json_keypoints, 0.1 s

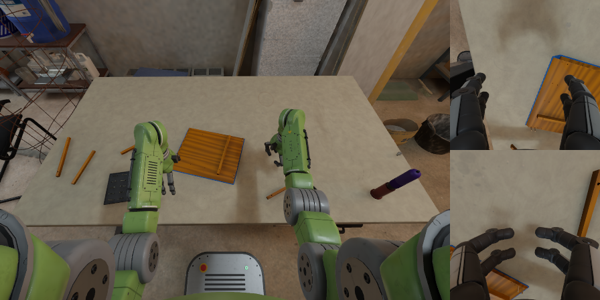R 561 -235 814, -1 1 -100, -89 -46 0, 30, tips 18 -23 130, 18 23 130, -18 23 131, -18 -23 131. L 442 215 880, 0 0 -100, 100 0 0, 126, tips 18 74 147, 18 -74 147, -18 -74 147, -18 74 147. Base. Head 0 56. Camera 104 0 1559, 56 0 -83, 0 -100 0
{"right": {"points": [561.4, -236.1, 934.1, 582.9, -223.1, 814.1, 538.4, -246.2, 814.1], "thumb": [18.4, -23.0, 130.0], "index": [18.4, 23.1, 130.5], "middle": [-18.4, 23.4, 131.2], "ring": [-18.4, -23.5, 130.6]}, "left": {"points": [441.9, 215.0, 1000.0, 515.1, 214.6, 880.1, 369.0, 214.8, 879.9], "thumb": [18.4, 74.0, 146.6], "index": [18.4, -74.0, 146.6], "middle": [-18.4, -74.0, 146.6], "ring": [-18.4, 74.0, 146.6]}, "base": [0.0, 0.0, 0.000], "head": [0.000, 0.977]}

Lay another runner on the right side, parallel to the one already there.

{"right": {"points": [561.4, -262.5, 925.2, 583.0, -249.9, 805.2, 538.7, -273.3, 805.2], "thumb": [18.4, -23.2, 130.1], "index": [18.4, 23.2, 130.4], "middle": [-18.4, 22.7, 131.6], "ring": [-18.4, -22.6, 130.5]}, "left": {"points": [442.0, 214.7, 999.9, 515.2, 214.5, 880.0, 369.1, 214.6, 879.9], "index": [18.4, -74.1, 146.5], "middle": [-18.4, -74.1, 146.5], "ring": [-18.4, 74.1, 146.5]}, "base": [-0.1, 0.1, 0.000]}
